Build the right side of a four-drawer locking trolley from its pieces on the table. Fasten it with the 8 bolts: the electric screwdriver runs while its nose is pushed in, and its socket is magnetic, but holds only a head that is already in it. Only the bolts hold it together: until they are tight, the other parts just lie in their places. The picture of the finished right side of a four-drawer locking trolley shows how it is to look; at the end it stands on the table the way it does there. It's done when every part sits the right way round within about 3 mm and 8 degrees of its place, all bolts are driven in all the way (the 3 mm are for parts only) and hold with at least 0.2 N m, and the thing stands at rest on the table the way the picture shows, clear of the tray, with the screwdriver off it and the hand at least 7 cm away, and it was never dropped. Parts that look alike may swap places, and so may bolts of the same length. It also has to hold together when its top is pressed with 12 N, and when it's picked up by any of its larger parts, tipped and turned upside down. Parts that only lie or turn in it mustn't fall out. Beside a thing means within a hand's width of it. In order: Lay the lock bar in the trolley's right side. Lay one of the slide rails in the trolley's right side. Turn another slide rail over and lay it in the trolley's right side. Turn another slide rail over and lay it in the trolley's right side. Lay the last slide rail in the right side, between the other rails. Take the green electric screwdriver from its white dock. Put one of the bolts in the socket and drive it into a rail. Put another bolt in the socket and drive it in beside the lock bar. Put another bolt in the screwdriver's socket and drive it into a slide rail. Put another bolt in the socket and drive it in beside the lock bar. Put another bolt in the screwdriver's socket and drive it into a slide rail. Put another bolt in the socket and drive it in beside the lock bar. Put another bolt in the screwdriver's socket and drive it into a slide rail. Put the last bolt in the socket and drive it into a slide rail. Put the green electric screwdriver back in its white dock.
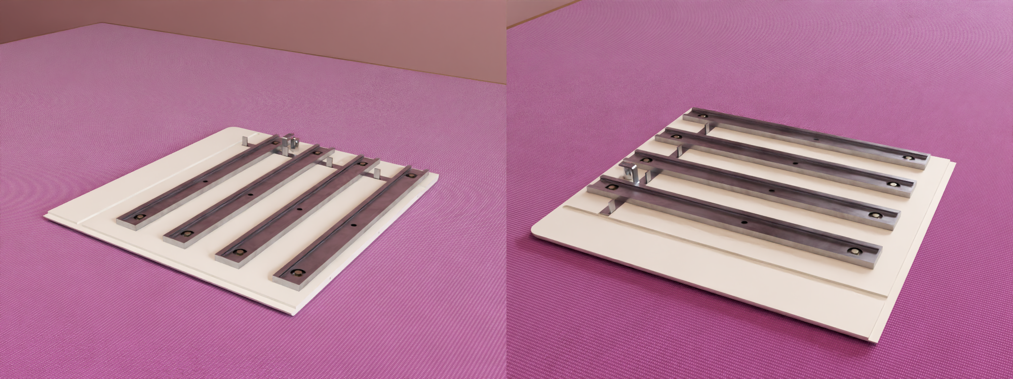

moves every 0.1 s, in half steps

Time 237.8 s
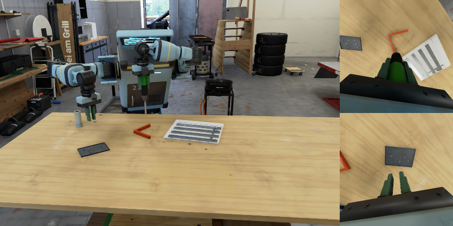C520 R397627576500600501433501426018e341572629 L462598616501600500592499538033e532558644

R492574482498544499495
R494550487498532499500
R496532492500520500500
R499512497
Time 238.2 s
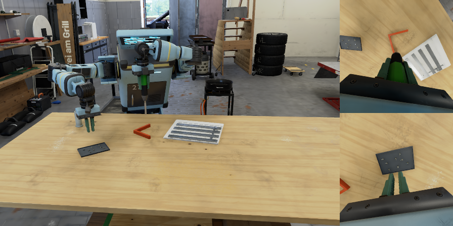C520 R395642573500600501414501450012e342576627 L462598616501600500592499538033e532558644

R500504500500502500500
hold
hold
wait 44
R498504499500506500500
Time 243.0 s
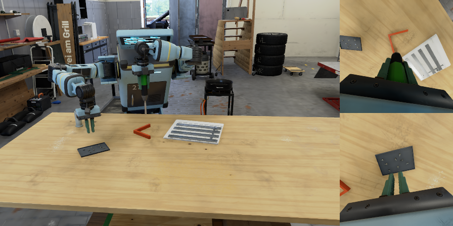C520 R395642572500600501413501451012e342576627 L462598616501600500592499538033e532558644

R496508499500516500500
R490518498500530500500
R486526497500544500500
R482534496500554500500e497506503
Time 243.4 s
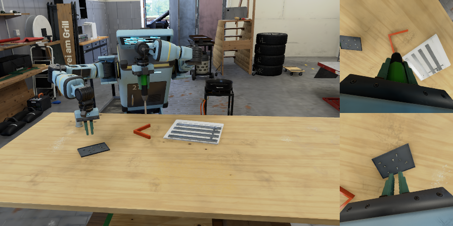C520 R394646572501600501405501470012e341577627 L462598616501600500592499538033e532558644

R480540497500562500500
R480540497499566502500
R481540495499566502500
R483536494498560499500
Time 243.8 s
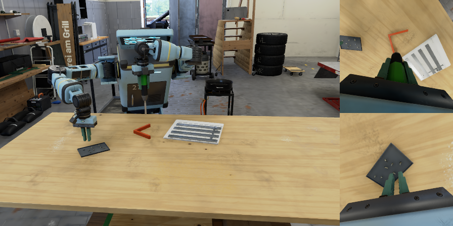C520 R389655571500600501402500518012e341580628 L462598616501600500592499538033e532558644

R484532496500552500500
R488522498500538500500
R492514497500524500500
hold
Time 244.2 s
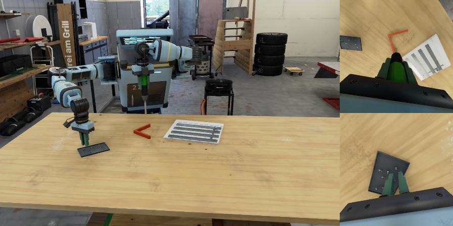C520 R386660570500600500411500546012e340582628 L462598616501600500592499538033e532558644

R500502500500502500500
hold
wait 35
R500502500
R500506500
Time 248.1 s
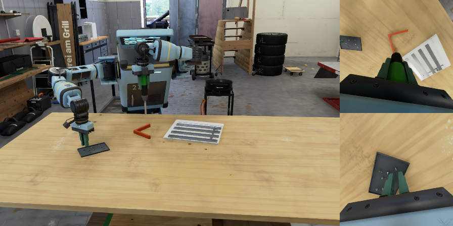C520 R386660570500600500412500547012e340582628 L462598616501600500592499538033e532558644

R500512500
R499518502
R497520501
R498520499
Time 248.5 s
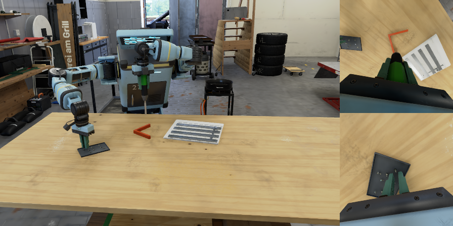C520 R386664570500600500412500547012e341584627 L462598616501600500592499538033e532558644

R500516500
R502510501
R500506500
R500502500
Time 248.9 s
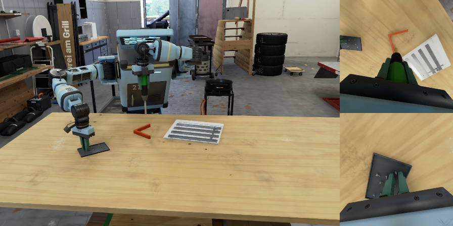C520 R386666570500600500412500547013e341585627 L462598616501600500592499538033e532558644

hold
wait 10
R498498499
hold
R498500499
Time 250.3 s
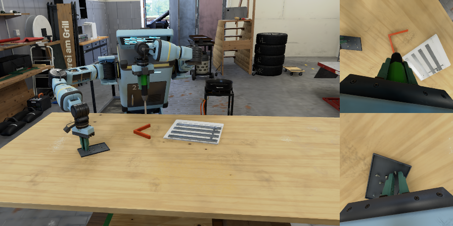C520 R386666570500600500412500547012e341585627 L462598616501600500592499538033e532558644

hold
hold
hold
hold
R500500500
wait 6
R500500500500502500494
hold
hold
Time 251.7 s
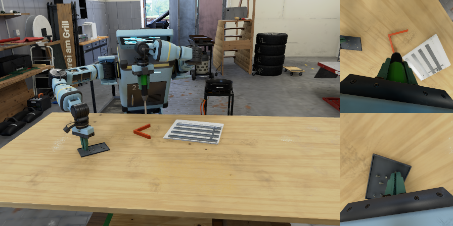C520 R386666570500600500412500548003e341585627 L462598616501600500592499538033e532558644

hold
R500500500500500500495
hold
R500496500
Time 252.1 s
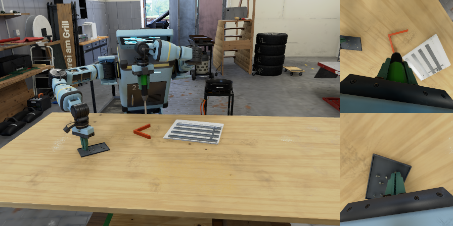C520 R386666570500600500412500548002e341585627 L462598616501600500592499538033e532558644

R499486502
R499476502
R500472500
R501476498
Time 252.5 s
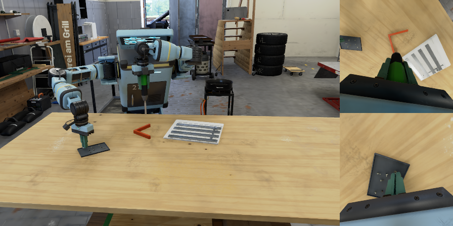C520 R386662570500600500412500548002e340583628 L462598616501600500592499538033e532558644

R500486500
hold
hold
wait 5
R506498502498496499500 L505498498499500502500
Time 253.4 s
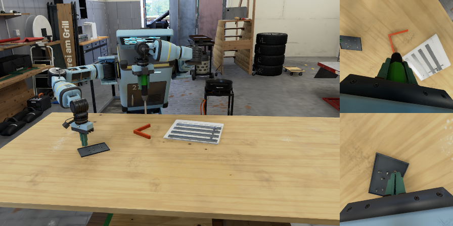C520 R386660570500600500412500548002e340583628 L462598616501600500592499538033e532558644

R514494503499488496500 L511500493498500506500
R532486505501474492500 L524504485498500512500
R554480509500458487500 L541508474498500518500
R574472514498444482500e512490491 L558512463497500526500
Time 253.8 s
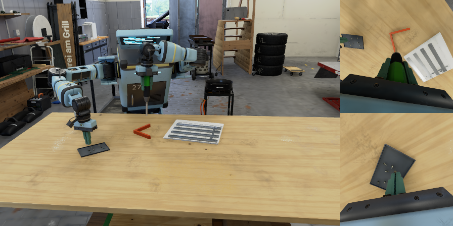C520 R393658571506600501405506530002e341583627 L468599613493600499592507538033e540561645

R588468517495434479500 L569514455495500532500
R595464515494430476500 L573518450494500534500
R594464517492428476500 L575520451494500534500
R593462514488428474500 L573512452494500534500
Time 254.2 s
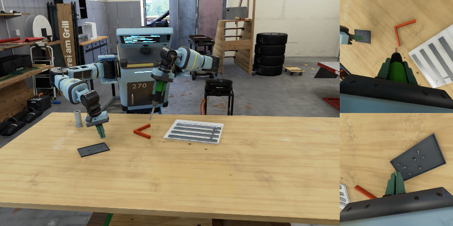C520 R413650575522598503405522479002e345582624 L483603602468594495587532537033e560573650

R592468516484428473500 L570514453495500532500
R594476517482430474500e524504481 L561518456495500530500
R597486520478432473500 L545522463495498526500e533546520
R597496520476432472500 L526522475496498518500
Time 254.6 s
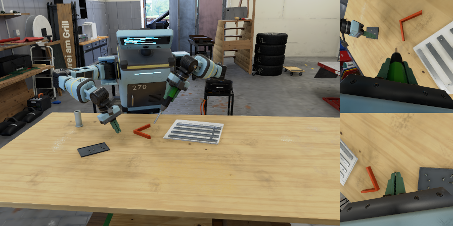C520 R433645579538592506435531431002e350583620 L496608593447585492578552536033e570585656

R598504516472432471500 L505516485497500509500
R599516519470434472500 L494522494
R599512519466438471500 L491514495
R594508517465442473500 L494504498
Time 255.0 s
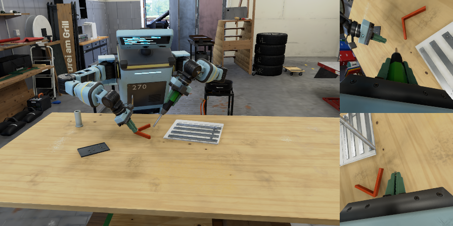C520 R453646582551586509477524406002e359590615 L496611591444582491575555535033e570588656

R584508515468450476500e540528483
R566506511475460480500 L499498502499500502500
R543504509482474485500
R522502504490486492500 L500496500
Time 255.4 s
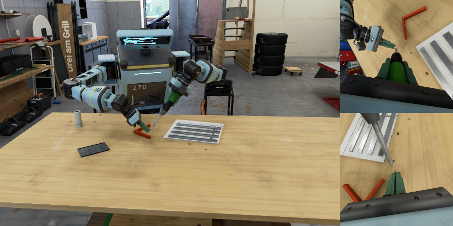C520 R470648585562578511515502401002e366595612 L496612591444582491575556535033e570589656

R508502503
hold
hold
hold
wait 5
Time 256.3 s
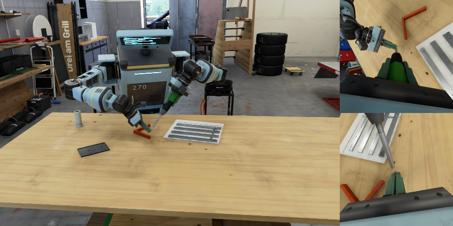C520 R471648586562577511517501401002e367596612 L496612591444582491575556535033e570589656

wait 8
L500498500
L496504499
L492510497
L491512497
R500498500 L492508497
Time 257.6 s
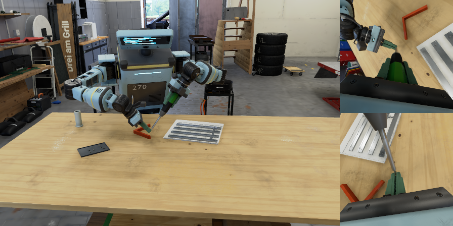C520 R471648586562577511517501401002e367596612 L494614590444582491575556535033e569590655

L494504498
L496504501504496501500
L496502501518472502500
R502496501 L497502501536448507500e502488501
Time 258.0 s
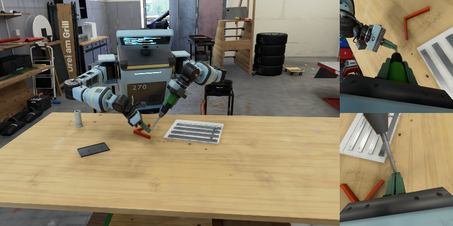C520 R470649586562578511517501401002e367596612 L493615590444582490571554545033e569590655

R502494501499500497500 L498500499543438509500
L500500500544436507500
L497502501544436507500
L497500501544436507500
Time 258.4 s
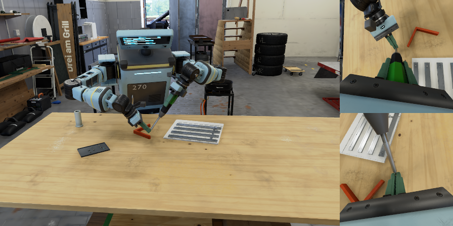C520 R471648586562578511517500401002e366595612 L493615590443582491537535586033e570587655

L498500499546436508500e500484500
L498500499540442506500
L500500500515478501500
L499500502491516497500
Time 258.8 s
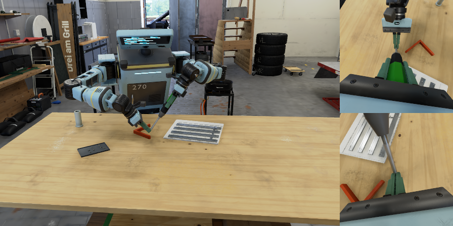C520 R471648586562577511517500401001e367595612 L493615589443582491502513599033e570585656

L502498501486520497500
hold
L502496501
hold
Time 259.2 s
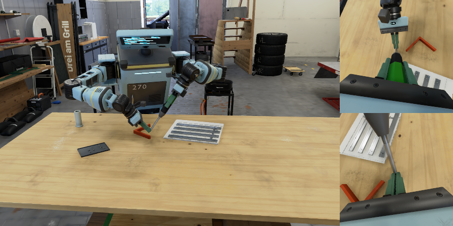C520 R471648586563577511517500401002e367595612 L493615590443582491511519598033e570586656

hold
hold
hold
hold
hold
hold
hold
hold
hold
hold
hold
hold
hold
hold
hold
hold
L502496501
hold
hold
hold
hold
hold
hold
hold
hold
L502498501
hold
hold
L502498501
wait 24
L500498500
hold
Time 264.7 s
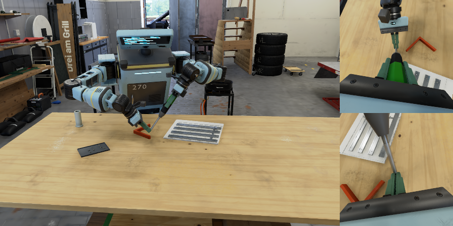C520 R471648586563577511517500401002e366595612 L493615589443582491511519598033e570586656

R500502500500500500514 L498500499
R500502500500500500512
hold
L499496502
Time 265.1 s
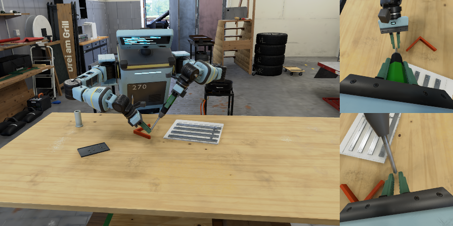C520 R471648586563577511517500401014e367595612 L493615589444582491511519598033e569586655

R497498501 L501494503
R489494500502502501500 L509488505500502500500
R475490497503506503500 L514484516499504497500
R452492491509514510500 L520484533495510490500
